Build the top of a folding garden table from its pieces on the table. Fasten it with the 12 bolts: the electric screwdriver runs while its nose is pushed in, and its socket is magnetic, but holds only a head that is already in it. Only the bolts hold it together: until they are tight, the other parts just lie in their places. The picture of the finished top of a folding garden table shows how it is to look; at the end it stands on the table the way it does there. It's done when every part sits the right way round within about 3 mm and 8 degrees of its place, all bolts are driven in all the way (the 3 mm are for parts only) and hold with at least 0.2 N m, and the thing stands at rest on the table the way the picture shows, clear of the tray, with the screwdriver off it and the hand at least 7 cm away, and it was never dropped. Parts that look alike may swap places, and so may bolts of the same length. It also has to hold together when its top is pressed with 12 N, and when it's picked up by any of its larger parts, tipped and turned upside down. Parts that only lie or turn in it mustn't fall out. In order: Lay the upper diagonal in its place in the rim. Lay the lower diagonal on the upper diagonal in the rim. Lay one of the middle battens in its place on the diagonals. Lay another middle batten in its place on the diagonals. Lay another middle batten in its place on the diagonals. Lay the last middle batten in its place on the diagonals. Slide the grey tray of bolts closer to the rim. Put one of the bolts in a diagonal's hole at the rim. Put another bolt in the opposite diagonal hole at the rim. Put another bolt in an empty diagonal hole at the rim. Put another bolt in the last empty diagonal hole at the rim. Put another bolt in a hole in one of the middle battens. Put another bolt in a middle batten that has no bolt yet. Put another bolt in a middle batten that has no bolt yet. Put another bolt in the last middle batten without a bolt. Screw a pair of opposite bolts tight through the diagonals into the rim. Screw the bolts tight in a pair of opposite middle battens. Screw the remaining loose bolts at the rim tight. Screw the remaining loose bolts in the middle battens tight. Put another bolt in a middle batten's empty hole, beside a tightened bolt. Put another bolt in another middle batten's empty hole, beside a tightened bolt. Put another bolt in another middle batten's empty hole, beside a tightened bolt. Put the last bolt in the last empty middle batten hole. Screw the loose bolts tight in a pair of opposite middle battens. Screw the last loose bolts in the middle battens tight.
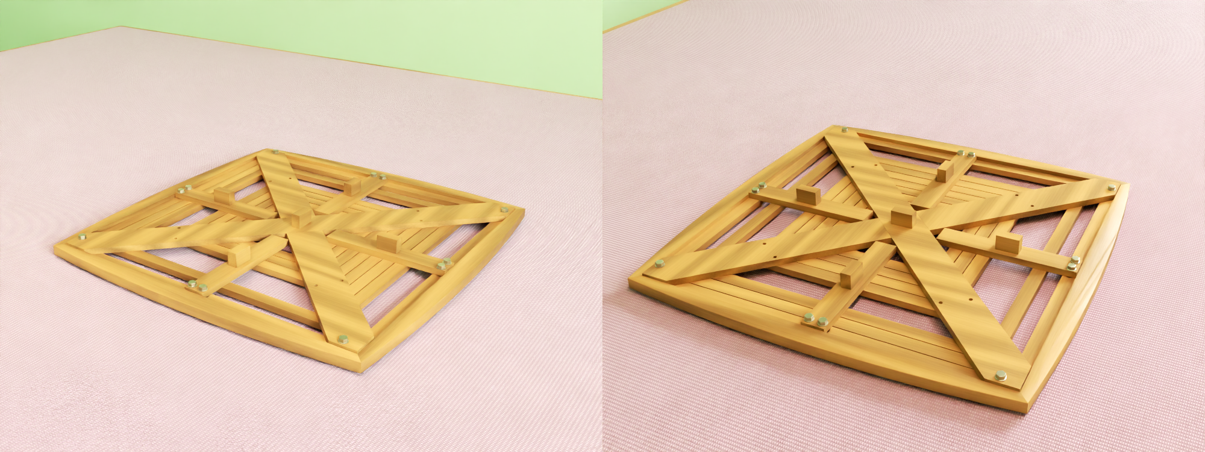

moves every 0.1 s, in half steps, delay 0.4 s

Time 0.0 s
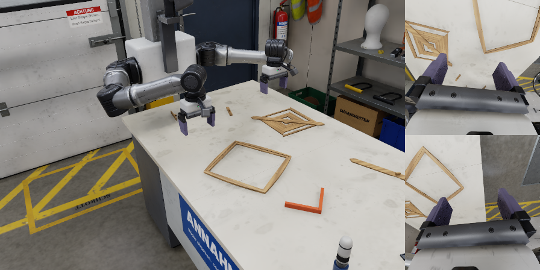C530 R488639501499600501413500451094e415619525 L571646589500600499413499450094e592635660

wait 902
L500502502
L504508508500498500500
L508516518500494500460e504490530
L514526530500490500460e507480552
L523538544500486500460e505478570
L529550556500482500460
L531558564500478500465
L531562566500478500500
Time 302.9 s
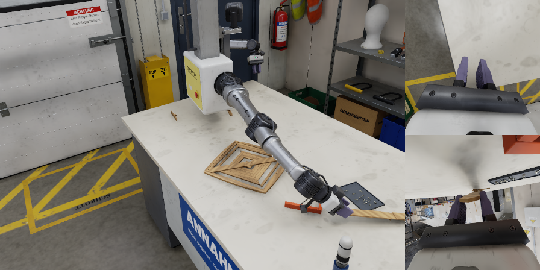C530 R615708466577563497504500600030e549667543 L581697781508586450402499482020e501661837

R493500540500490500500
R493498538500488500500
R495498538500486500500
R493500538502484500500
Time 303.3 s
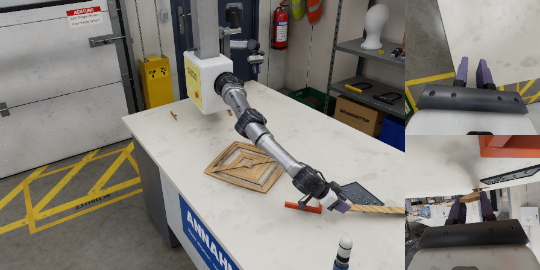C530 R614707472578563499501501600030e538659541 L581697781508586450402499482020e501661837

R491500536502484500500
R489500536500484500500
R489500536500484500500
R487500536500482498500
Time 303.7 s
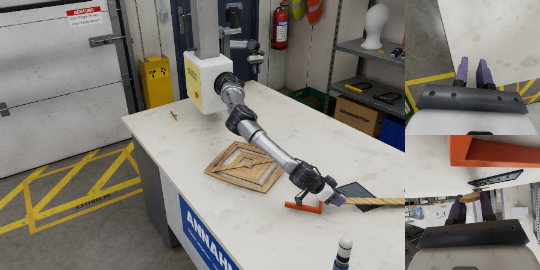C530 R613707481578563505492501600030e529655541 L581697781508586450402499482020e501661837

R487500534500484498500
R485500534500486500500
R485500534502488500500
R485500534502490500500
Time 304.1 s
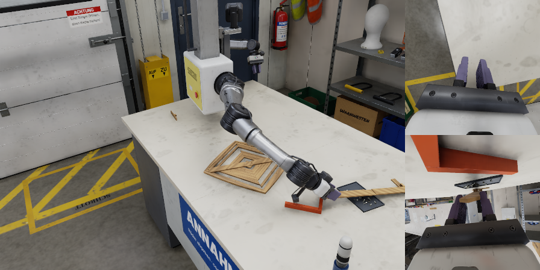C530 R611707489576563515480501598030e524653541 L581697781508586450402499482020e501661837

R485500536500492500500
R483500536500494500500
R483500534500494500500
R482500532
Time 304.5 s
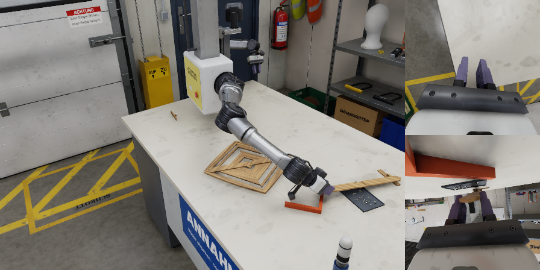C530 R607707498574562524469501595030e518651542 L581697781508586450402499482020e501661837

R482500532500496500500
R483500534
R483500534502498500500
R483500534
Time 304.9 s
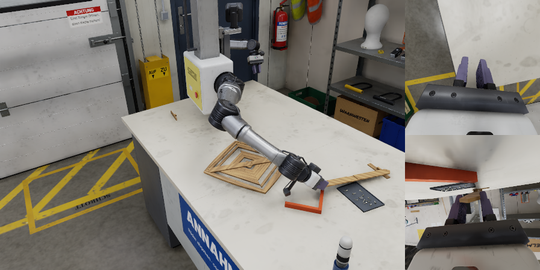C530 R604707505573563527465501594030e513649543 L581697781508586450402499482020e501661837

R482500532
R482498530500498500500
R484500528
R486500526
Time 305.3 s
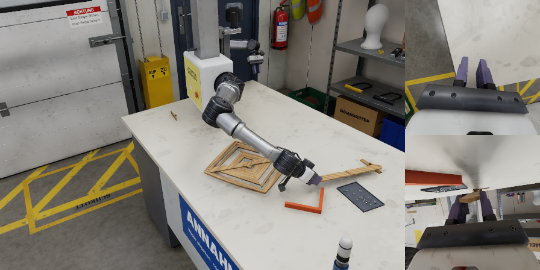C530 R600707512573563528463501593030e506646544 L581697781508586450402499482020e501661837

R488500524
R488498520
R490500518500498498500
R492500514
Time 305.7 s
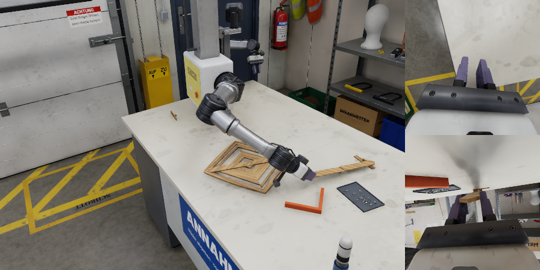C530 R596707519572563528463501593030e501644546 L581697781508586450402499482020e501661837

R494496508502498500500
R498492500
R504482494500500500500
R504464494
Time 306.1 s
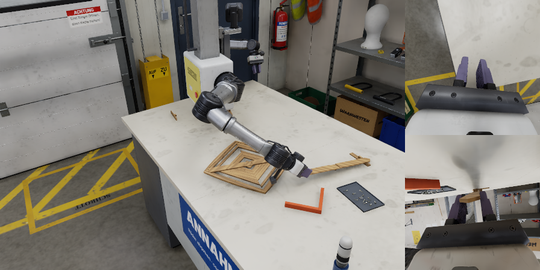C530 R594707524573562529462501593030e497642548 L581697781508586450402499482020e501661837

R502452496
R502448496
R502454498
R502466498
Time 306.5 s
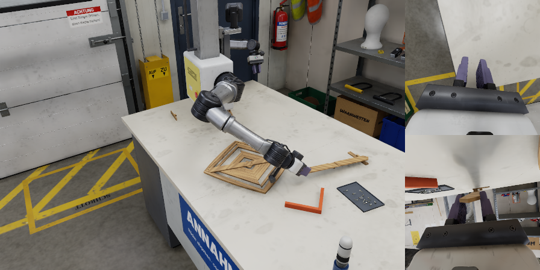C530 R594704524572563530462501592030e497640549 L581697781508586450402499482020e501661837

R502480500
hold
hold
R500500500
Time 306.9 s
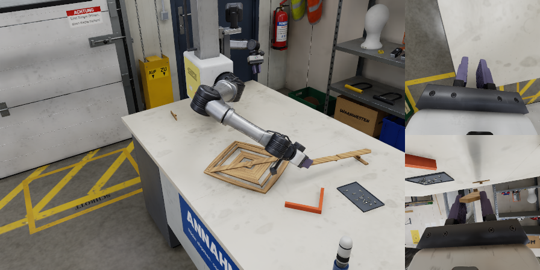C530 R594695523572563529462501592030e496635550 L581697781508586450402499482020e501661837

hold
hold
hold
hold
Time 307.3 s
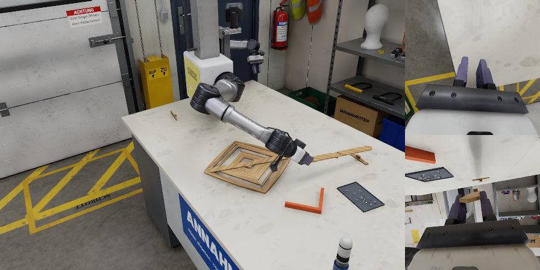C530 R594692523572563530462501592030e496634551 L581697781508586450402499482020e501661837

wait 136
R500494500e504488502 L500494500
R500482500 L500484500
R500470500e500468500 L502470500e500472500
R500458500e500456498 L500458500e500454500
R500448500e500444496 L500446500e500442500
R500442500e498440496 L500442500e500440500
R500436500e498436496 L500436500e500436500
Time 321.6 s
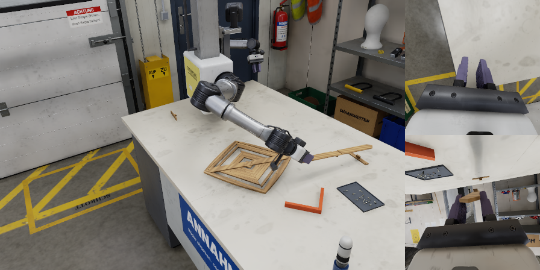C530 R594690523572563530462501592030e497632551 L581695781508586450402499482020e501660837

R500434498e496432494 L500436500e500434500
R500436498e496432490 L500436500e502434500
R500440500e494436488 L500440500e502440502
R500446500e492442486 L500448500e502448502
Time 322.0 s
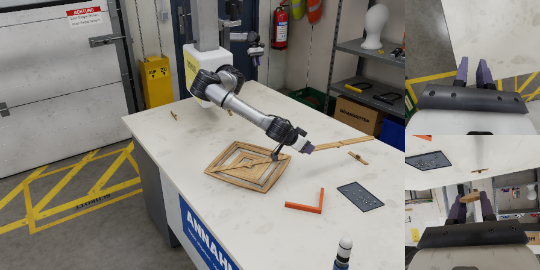C530 R594675523572563530462501592030e497617552 L581681781508586450402499482020e501645837

R500458500e492450484 L500458500e502456502
R502470500e494462482 L500470500
R502484502e494476482 L500484500
Re494488486 Le500500502
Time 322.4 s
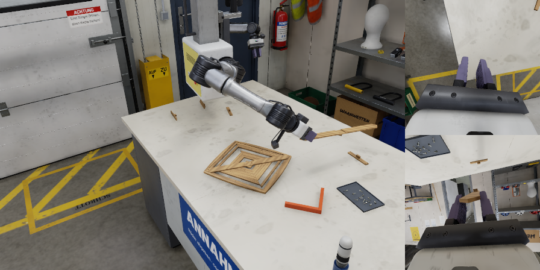C530 R594663523572563529462501592030e498607553 L581669781508586450402499482020e501634837

hold
hold
hold
R500496500
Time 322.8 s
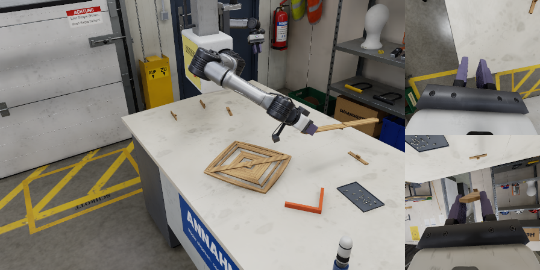C530 R594658523572563530462501592030e497600552 L581663781508586450402499482020e501626837

hold
hold
hold
hold
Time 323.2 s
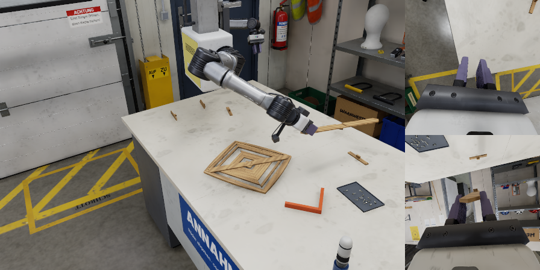C530 R594658523572563530462501592030e497599551 L581663781508586450402499482020e501627837

B498500495
B495499486
B492498477
B488498469
B485498461
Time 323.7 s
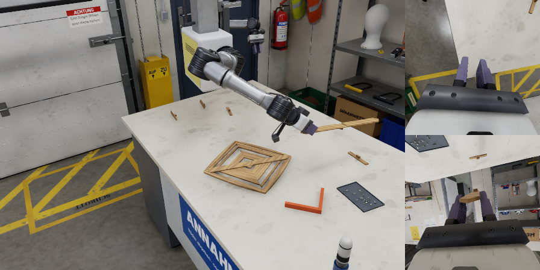C530 R594658523572563529462501592030e497599551 L581663781508586450402499482020e501627837

B483496453
B480494445
B477493439
L498500498 B475491434
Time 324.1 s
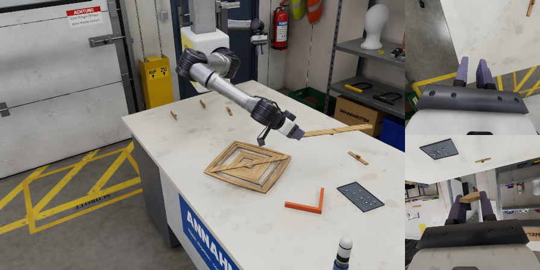C530 R577658514574563524469501595030e485599550 L585663772504586450400499490020e508627835

B473489429
B472487425
B471484422
B472482421
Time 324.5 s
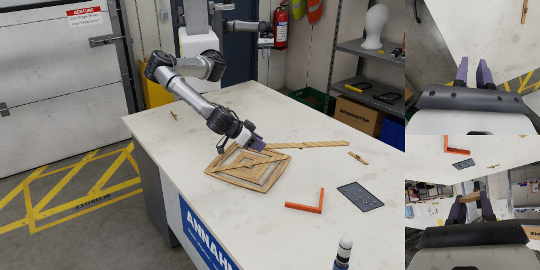C530 R538658498577563510486501599030e456599549 L591663751495586450400499508020e525627827

B472480419
B473479420
B476478421
B479477423
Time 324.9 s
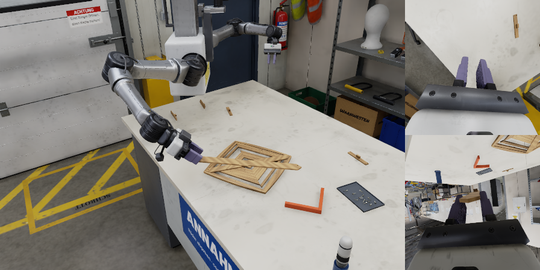C530 R483658484578562492509501600030e415599553 L592663718484586452405499531020e545627808

B480477426
B483477431
B486478435
B488481441
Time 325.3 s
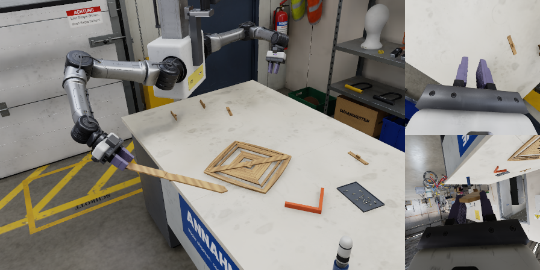C530 R423658481573563473534501594030e374599564 L587663681472586458415499553020e563627779

B491482447
B493484455
B494488463
B496490471
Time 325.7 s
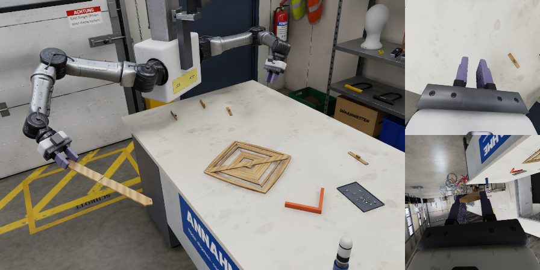C530 R375658486566562459552501585030e344599580 L577663648464586464428499570020e574627749

B498493479
B499496488
hold
hold
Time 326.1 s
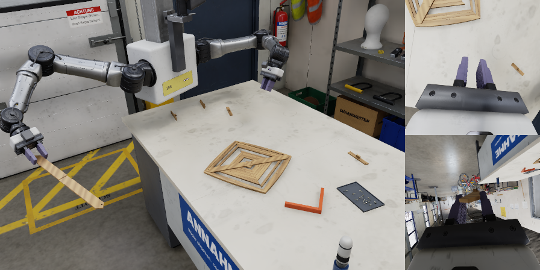C530 R347658494560563450563501578030e326599592 L568663628460586469438499578020e579627727

hold
hold
hold
hold
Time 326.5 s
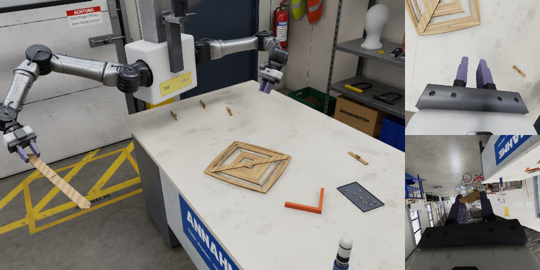C530 R341658497559563449565501576030e322599596 L566663623459586470440499580020e580627720

hold
hold
hold
hold
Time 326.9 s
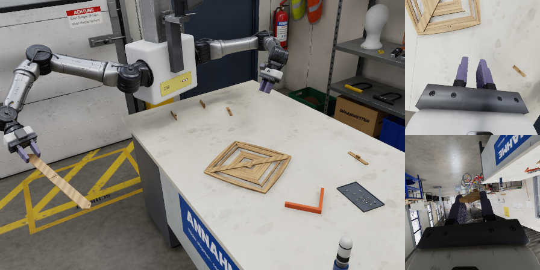C530 R341658497559563449565501576030e322599596 L566663624459586470440499580020e580627720

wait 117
R502500500 L500500498500500500503
R510500502502500496500 L494496488496496498500
R522500506506498494500 L488490474492492494500
R546500509512498488500 L477480450486484488500
R568500513516496482500 L469472426478478484495
R586500517522496476500 L465468419474476482500
R598500521526494474500 L465466417472474482500
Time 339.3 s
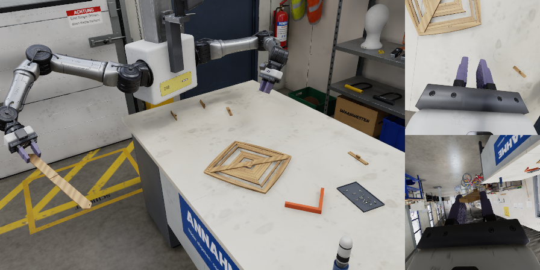C530 R342658497560562450565498576030e322599596 L565663622461586468438502579022e581627719

R600500523526494476500 L465464415472472482500e511478440
R596498521528494476500e508494470 L463464413470472482500
R598498519528494476500 L463462413470474482500
R598498519528492478500 L461462411470474482500
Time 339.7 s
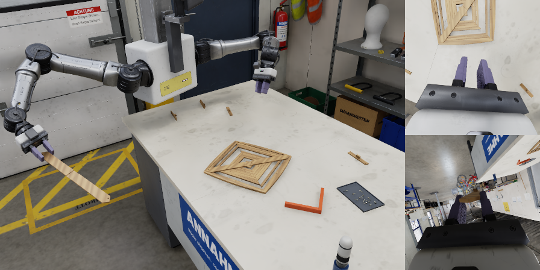C530 R356658500568560458563482576030e323597594 L559657609475584451429518568019e582626713

R600500521530492478500 L463464413468472482500
R598498521532492478500 L463460417468474484500
R596498521532490480500 L469466432474480486500
R598500521532490482500 L475474448480484490500
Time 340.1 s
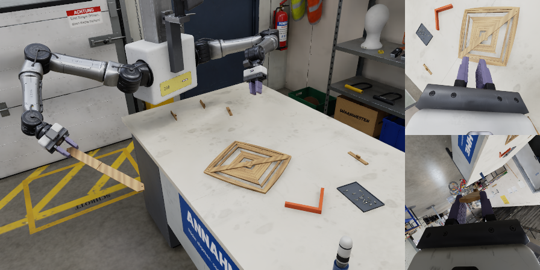C530 R378658504580553473553455572030e325596587 L551649590497573431422541546018e584620697

R600500521532490484500 L486486472488490494500
R598498521532490484500 L496496490
R596498521532488484500
R594500521532488486500
